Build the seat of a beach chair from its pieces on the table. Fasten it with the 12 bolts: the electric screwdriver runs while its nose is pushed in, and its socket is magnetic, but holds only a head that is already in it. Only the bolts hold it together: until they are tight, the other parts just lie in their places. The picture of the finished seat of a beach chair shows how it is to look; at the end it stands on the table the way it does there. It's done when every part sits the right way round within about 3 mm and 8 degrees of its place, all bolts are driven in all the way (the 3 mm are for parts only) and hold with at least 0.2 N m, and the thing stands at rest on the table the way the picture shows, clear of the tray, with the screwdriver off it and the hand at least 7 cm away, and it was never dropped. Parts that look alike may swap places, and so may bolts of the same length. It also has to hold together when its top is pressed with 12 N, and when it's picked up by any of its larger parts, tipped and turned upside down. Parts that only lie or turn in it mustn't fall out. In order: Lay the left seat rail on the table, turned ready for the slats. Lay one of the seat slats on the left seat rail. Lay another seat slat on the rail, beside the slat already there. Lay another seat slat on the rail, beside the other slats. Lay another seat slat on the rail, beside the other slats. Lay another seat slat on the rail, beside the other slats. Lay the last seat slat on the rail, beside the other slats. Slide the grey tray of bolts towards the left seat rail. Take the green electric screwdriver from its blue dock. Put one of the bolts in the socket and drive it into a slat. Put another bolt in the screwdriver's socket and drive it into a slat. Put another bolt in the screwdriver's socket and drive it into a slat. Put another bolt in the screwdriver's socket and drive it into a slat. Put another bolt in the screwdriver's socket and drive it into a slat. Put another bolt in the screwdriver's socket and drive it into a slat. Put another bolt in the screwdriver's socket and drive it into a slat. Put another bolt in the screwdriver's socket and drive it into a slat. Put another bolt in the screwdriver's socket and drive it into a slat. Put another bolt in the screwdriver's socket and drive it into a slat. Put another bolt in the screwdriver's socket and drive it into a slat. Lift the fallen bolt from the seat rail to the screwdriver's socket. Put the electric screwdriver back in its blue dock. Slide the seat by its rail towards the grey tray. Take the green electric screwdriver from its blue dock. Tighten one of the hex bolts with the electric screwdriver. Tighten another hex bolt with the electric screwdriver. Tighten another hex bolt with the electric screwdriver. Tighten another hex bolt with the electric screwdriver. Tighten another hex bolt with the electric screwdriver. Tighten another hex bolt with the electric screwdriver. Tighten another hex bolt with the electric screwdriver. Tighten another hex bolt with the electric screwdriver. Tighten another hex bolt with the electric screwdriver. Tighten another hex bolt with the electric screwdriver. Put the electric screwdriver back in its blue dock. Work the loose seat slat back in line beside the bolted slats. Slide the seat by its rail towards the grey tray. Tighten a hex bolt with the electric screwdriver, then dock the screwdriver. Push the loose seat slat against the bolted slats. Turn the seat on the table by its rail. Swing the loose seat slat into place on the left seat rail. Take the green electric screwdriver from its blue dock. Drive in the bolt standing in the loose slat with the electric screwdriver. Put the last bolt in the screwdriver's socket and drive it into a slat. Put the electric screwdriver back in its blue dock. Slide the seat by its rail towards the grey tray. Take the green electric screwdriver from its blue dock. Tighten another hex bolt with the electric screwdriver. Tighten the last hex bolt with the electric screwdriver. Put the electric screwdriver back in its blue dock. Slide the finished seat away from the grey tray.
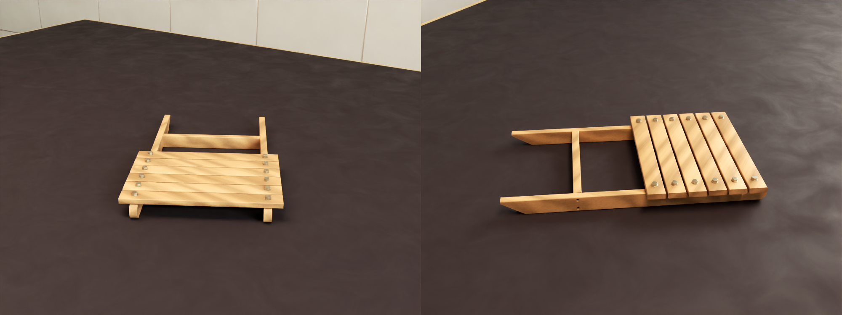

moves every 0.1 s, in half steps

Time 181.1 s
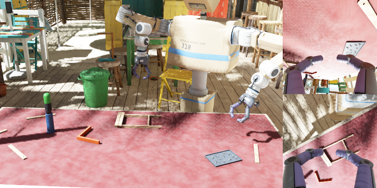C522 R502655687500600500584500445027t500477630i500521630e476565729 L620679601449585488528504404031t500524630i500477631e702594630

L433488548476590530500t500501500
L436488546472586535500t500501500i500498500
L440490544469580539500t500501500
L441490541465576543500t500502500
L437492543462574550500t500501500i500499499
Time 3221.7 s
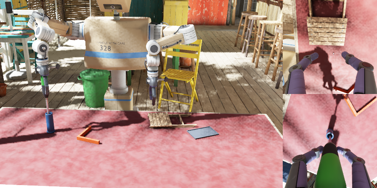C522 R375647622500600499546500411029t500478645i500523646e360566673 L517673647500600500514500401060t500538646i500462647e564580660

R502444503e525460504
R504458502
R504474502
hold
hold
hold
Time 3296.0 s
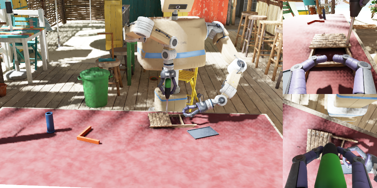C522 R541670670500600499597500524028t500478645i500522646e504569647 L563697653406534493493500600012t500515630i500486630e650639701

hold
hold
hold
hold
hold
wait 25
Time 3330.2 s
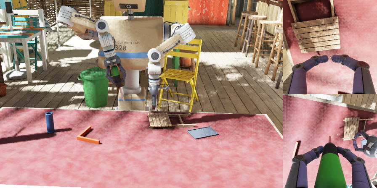C522 R466643647525597498597475500028t500477645i500522646e403557665 L516682640501600500497500400006t500512630i500489630e560579656

B496459478
B497469483
B498481490
hold
hold
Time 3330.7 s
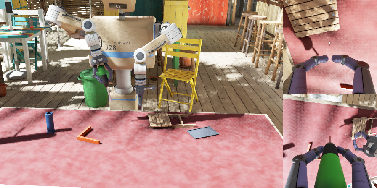C522 R451643649525597497597475495028t500477645i500522646e386557671 L500682640501600500493500400006t500512630i500489630e543579654

hold
hold
hold
hold
hold
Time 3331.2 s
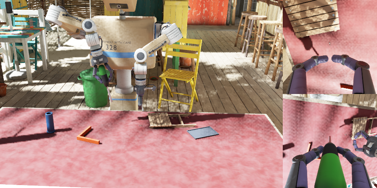C522 R451643649525597497597475495028t500477645i500522646e386558671 L501682640500600500493500400006t500512630i500489630e542579654

hold
hold
hold
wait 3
R499496503t500525489i500463481 L501504502
R496496500t500524490i500464482 L499522503
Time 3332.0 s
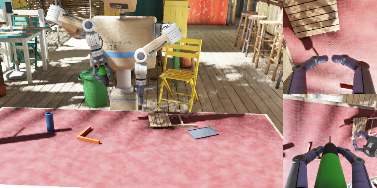C522 R451643649524597497597475495028t500477645i500522646e386558671 L501683640500600500493500400006t500512630i500489630e542579654

R492496498t500523490i500466483 L499542503
Rt500523491i500466484 L498558501
Rt500522491i500467484 L497566499
Ri500467485 L498566501
Ri500468485 L498556501
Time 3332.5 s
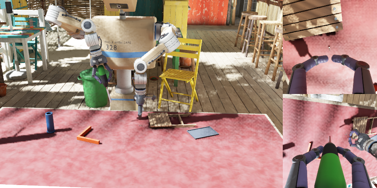C522 R450644649524597497597475495029t500477646i500522646e385558671 L500698639501600501493501400006t500512630i500489630e539591653

Rt500522492 L501542502498498501500e497544502
L499526503
L502512503
hold
hold
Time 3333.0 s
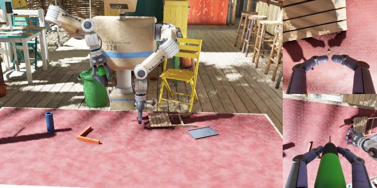C522 R450643649524597497597475495029t500477646i500522646e385558671 L501705639500600500494500400006t500512630i500489630e539597653

L499496503
hold
hold
hold
hold
hold
hold
hold
hold
hold
hold
hold
hold
hold
hold
Ri500469486
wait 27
Rt500522491
hold
hold
hold
hold
hold
hold
hold
hold
L501498502
L499506503500496500500
L499518505500488500500
L497522506500488500500
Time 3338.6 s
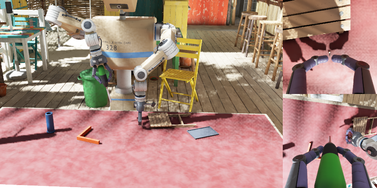C522 R450644649524597497597475495029t500477646i500522646e385558671 L500707640500600500499500400006t500512630i500489630e538599654

L498518504500492500500
L498510504
hold
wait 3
L501498502
L501500502
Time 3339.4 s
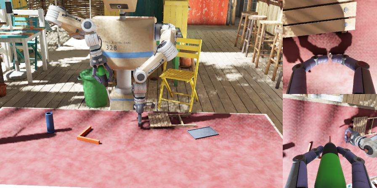C522 R450644649524597497597475495029t500477646i500522646e385558671 L500710640500600500501500400006t500512630i500489630e537601654

L502504503
L502504503
L504504502
L501502502
L501502502
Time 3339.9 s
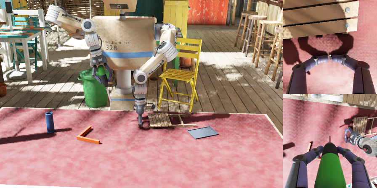C522 R450644649524597497597475495029t500477646i500522646e385558671 L500711640500600500501500400006t500512630i500489630e537603654

hold
Lt500500501i500500501
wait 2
Lt500495500i500505500
hold
Li500505500
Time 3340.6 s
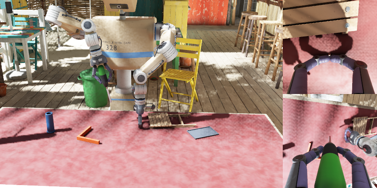C522 R450644649524597497597475495029t500477646i500522646e385558671 L500711640500600500501500400000t500507630i500493630e537603654

Li500502500
Lt500499498i500504497
hold
Lt500498499i500505498
Lt500497499
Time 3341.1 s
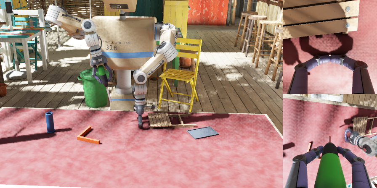C522 R450644649524597497597475495029t500477646i500522646e385558671 L500711640500600500501500400000t500508629i500494630e537603654

Lt500496499i500505498
Lt500496498i500506497e508516502
Lt500495497i500507496
Li500508496
Lt500494497i500509495
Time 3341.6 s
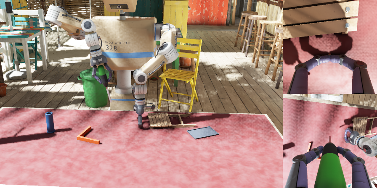C522 R450644649524597497597475495029t500477646i500522646e385558671 L500711640500600500501500400000t500507629i500494630e538605655

Lt500494496
Li500510494
Lt500493496i500511494
Lt500493495i500512493
Lt500492495
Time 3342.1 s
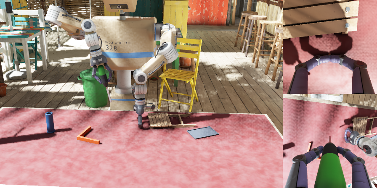C522 R450644649524597497597475495029t500477646i500522646e385558671 L500711640500600500501500400000t500507629i500494630e538604655

Li500513492
hold
Lt500491494i500514491
Li500515490
hold
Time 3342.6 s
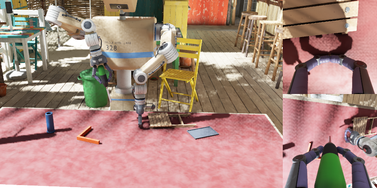C522 R450644649524597497597475495029t500477646i500522646e385558671 L500711640500600500501500400000t500507629i500494630e538604655

Lt500491494
hold
hold
Lt500493496i500512493
Lt500496498i500508496
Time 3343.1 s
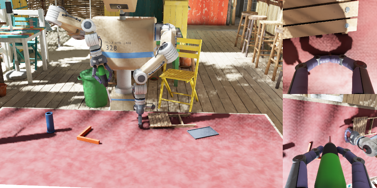C522 R450644649524597497597475495029t500477646i500522646e385558671 L500711640500600500501500400000t500506629i500494630e538604655

Lt500498499i500504498
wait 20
Ri500469487
hold
hold
Ri500469486
hold
hold
hold
hold
hold
L499486503498498501500
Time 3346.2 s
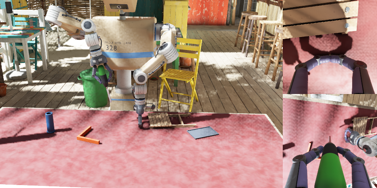C522 R450644649524597497597475495029t500477646i500522646e385558671 L500711640500600500501500400000t500507629i500494630e538604655

L498470504499494503500
L495460503501480509500t500498499
L491460505503464517500t500497499i500505498
L486458508508442526500t500497498i500506497
L482456508514426531500t500496498i500507496
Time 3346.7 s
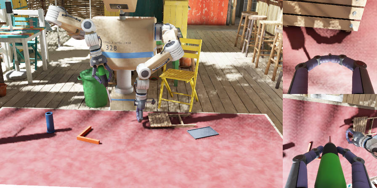C522 R450644649525597497597475495029t500477646i500522646e385558671 L497703641489599500526503404000t500507629i500494630e548601654

L477456509521412536500t500495497i500508495
L474458508528408540500e580520523
L473464509536406542500t500498499i500504498
L472466507542408540500
L473472509548414539500
